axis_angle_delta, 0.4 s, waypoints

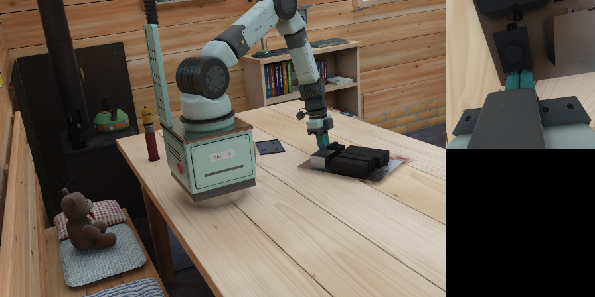R 455 67 23, 8 -15 -99, -90 -43 0, 6. Camera -417 -1296 622, 32 89 -33, 92 -37 -11

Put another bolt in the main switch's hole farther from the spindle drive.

position: -0.1 -0.1 -0.1; gripper: 0.0
